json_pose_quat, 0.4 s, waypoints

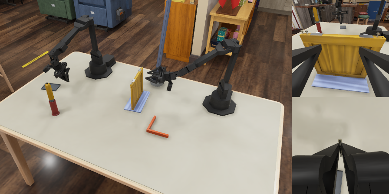R 368 -505 858, -13 22 -97, 93 38 -4, 2. L 233 34 968, 25 -94 -23, -97 -24 -7, 64. Camera 1441 582 1843, -71 -33 -62, -43 90 0
{"right": {"position": [0.368, -0.505, 0.858], "rotation": [0.117, -0.556, -0.821, -0.053], "gripper": 0.002}, "left": {"position": [0.233, 0.034, 0.968], "rotation": [0.363, 0.604, -0.500, 0.504], "gripper": 0.064}}

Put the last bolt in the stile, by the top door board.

{"right": {"position": [0.316, -0.384, 0.901], "rotation": [0.239, -0.484, -0.836, -0.104], "gripper": 0.000}, "left": {"rotation": [0.363, 0.605, -0.500, 0.503]}}
